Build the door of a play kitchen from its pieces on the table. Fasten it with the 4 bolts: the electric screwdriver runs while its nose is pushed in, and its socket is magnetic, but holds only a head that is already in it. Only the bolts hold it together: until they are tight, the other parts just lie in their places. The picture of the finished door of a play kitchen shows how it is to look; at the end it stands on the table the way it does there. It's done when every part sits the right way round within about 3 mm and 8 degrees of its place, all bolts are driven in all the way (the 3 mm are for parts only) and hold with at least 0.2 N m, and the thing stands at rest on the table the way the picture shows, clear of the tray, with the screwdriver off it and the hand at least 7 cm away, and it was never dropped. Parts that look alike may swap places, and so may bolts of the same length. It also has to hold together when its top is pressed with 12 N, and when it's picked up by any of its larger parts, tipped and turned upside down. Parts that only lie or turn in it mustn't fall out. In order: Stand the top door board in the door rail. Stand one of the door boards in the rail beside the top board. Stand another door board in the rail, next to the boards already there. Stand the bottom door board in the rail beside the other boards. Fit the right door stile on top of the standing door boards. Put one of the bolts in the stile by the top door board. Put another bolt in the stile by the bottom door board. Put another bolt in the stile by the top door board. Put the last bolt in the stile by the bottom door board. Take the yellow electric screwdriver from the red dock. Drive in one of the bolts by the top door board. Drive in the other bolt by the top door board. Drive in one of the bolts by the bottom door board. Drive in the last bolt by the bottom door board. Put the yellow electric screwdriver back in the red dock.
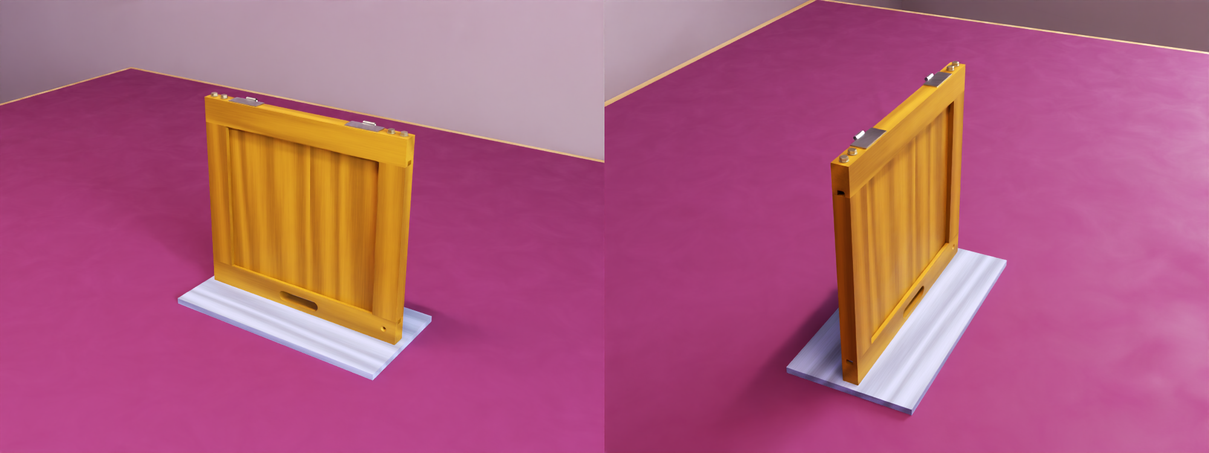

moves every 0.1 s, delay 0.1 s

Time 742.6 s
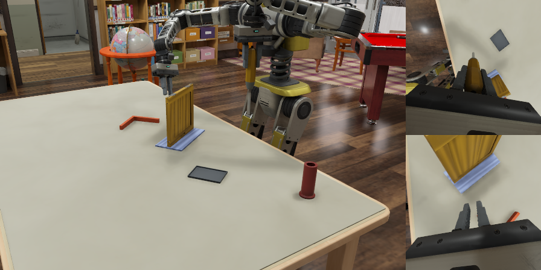C523 R464619649510589455423479440016e473551741 L542570555499600501403500474030e612534549

R494475544506502512503 L528507460500485500500
R493475544507502513500 L530507458500486500500e524504507
R494474543507503513504 L532506457500486500500
R494472542507503513500 L530506457500486500500
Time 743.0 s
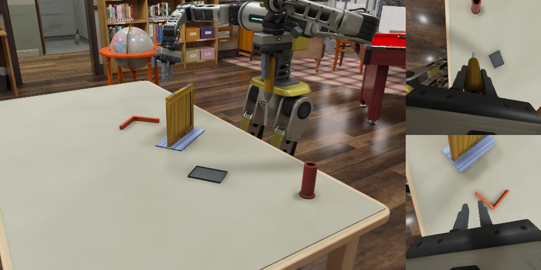C523 R461606670489593464426468441026e483542761 L557574535499600501413500451030e626538552

R494471541507502512503 L528506458500486500500
R495473540507502512500 L526505458499486500500
R497476538506502511500 L526504459499486500500
R497482530505502508500 L526504461499486500500
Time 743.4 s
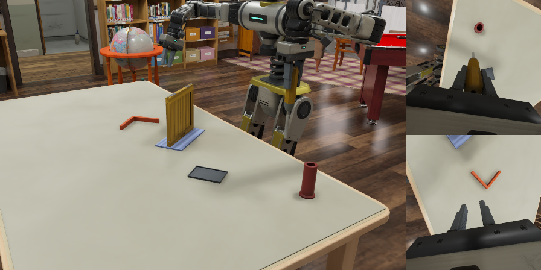C523 R459595685472592472430461440029e491541771 L568576519499600501423500436030e629539553

R496488519504501505500 L525505464500487500500
R497495509 L521508472500489499500
R499498503501500501504 L515509480499492499500
L508511489499496500500
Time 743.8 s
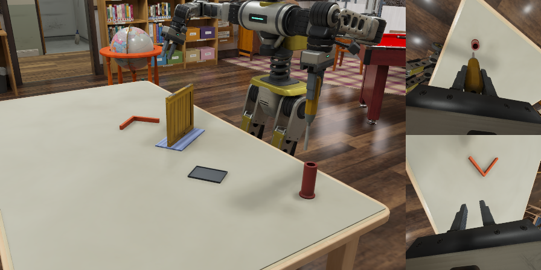C523 R458589694464591478432458439029e498541776 L580580502499600501438500421030e629540553

R500500500500500500497 L503513495
L501513498
L500513500
L499513501
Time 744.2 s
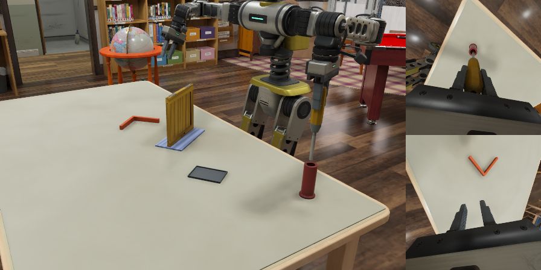C523 R458589694464590478432458439030e498541776 L581586500499600500440500420030e630540554

L499514501
L500516500
L500519500
L500524500
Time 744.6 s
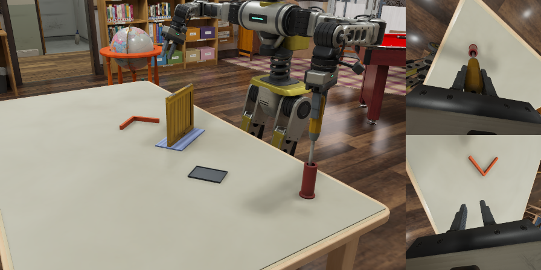C523 R458589694464590478432458439030e498541776 L581593500499600500440500420030e630541554

L501528501
L500528500
L499526500
L499521500
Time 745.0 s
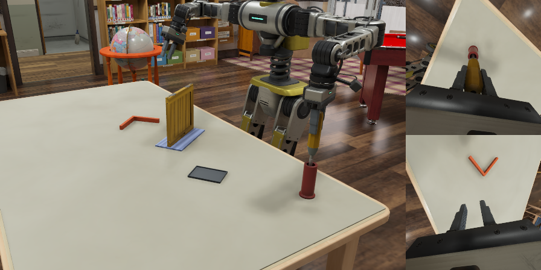C523 R458589694464590478432458439030e498541776 L581605500499600500440500420030e630543553

L500514500
L501508500
L500505500
L500504500
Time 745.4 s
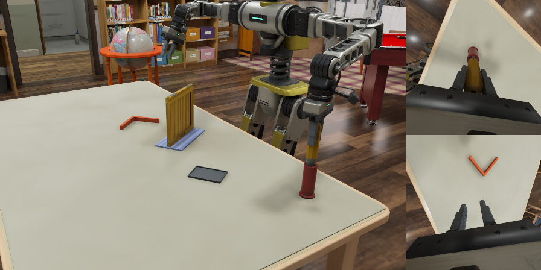C523 R458589694464590478432458439030e497541776 L581611500499600500440500420030e629543553

L500502501
hold
L499500500
hold
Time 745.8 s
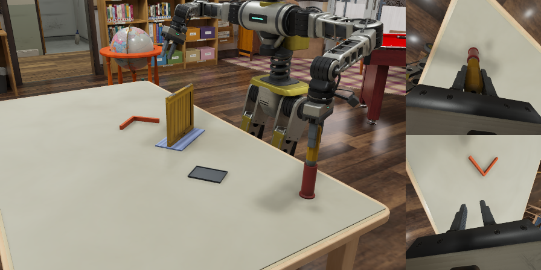C523 R458589694464590478432458439030e497541776 L581613500499600501440500420030e629543553

hold
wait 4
L499500500500500501524
hold
hold
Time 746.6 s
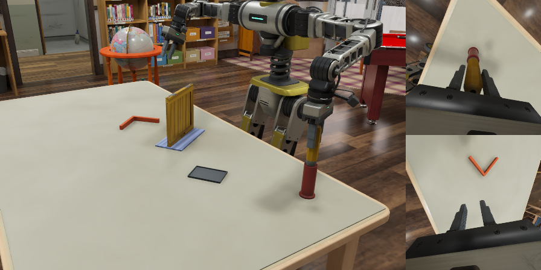C523 R458589694464590478432458439030e498541776 L581613500499600501440500420053e629543553

hold
L501499500
L501492499
L500482498
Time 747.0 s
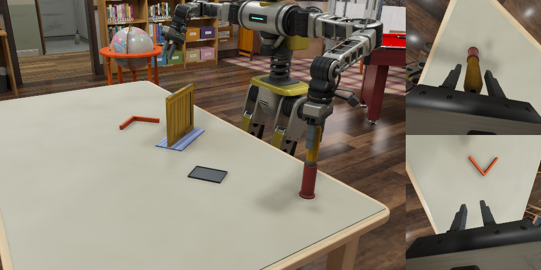C523 R458589694464590478432458439030e498541776 L581611500499600501440500420054e629543553

L500473499
L500469499
L500469499
L500471500
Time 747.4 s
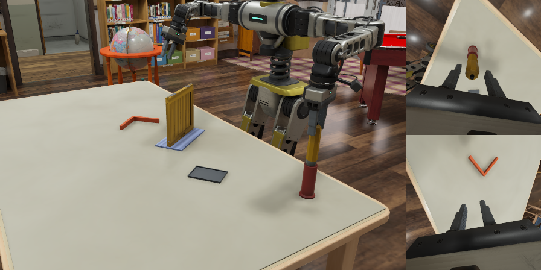C523 R458589694464590478432458439030e498541776 L581599500498600500440499420054e630542554

L501478501
L501485500
L501492500
L500497500
